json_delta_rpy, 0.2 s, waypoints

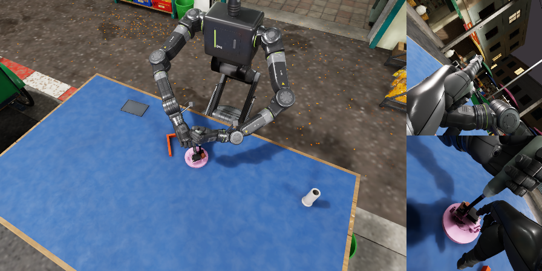R 617 42 68, 4 6 -100, 51 86 7, 69, tips 15 -10 124, 15 104 124, 6 43 74, -10 40 66, -21 39 59. L 613 52 232, -12 -97 21, -98 9 -16, 0, tips 69 -94 78, 21 -42 82, 6 -32 72, -11 -30 68, -28 -41 72. Base. Camera 1176 413 1065, -52 -27 -81, -45 89 -1

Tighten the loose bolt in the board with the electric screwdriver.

{"right": {"position": {"x": 1.5, "y": 0.3, "z": -0.9}, "rotation": {"roll": -0.4, "pitch": -0.2, "yaw": 0.0}, "grip": 0.73, "thumb": {"thumb_x": 0.0, "thumb_y": 0.0, "thumb_z": 0.1}, "index": {"index_x": -0.1, "index_y": 0.1, "index_z": 0.0}, "middle": {"middle_x": 0.0, "middle_y": 0.0, "middle_z": 0.1}, "ring": {"ring_x": 0.0, "ring_y": 0.1, "ring_z": 0.0}, "little": {"little_x": 0.4, "little_y": 0.0, "little_z": -0.5}}, "left": {"position": {"x": 0.6, "y": 2.3, "z": -15.4}, "rotation": {"roll": -0.8, "pitch": 1.0, "yaw": -0.5}, "thumb": {"thumb_x": -4.9, "thumb_y": -2.1, "thumb_z": 1.2}, "index": {"index_x": 0.0, "index_y": 0.6, "index_z": -5.1}, "middle": {"middle_x": -0.3, "middle_y": -1.9, "middle_z": -6.2}, "ring": {"ring_x": 0.0, "ring_y": -2.1, "ring_z": -5.2}, "little": {"little_x": -0.1, "little_y": 0.0, "little_z": -1.5}}, "base": {"forward": -0.1, "left": -0.9, "turn_left": 0.0}}
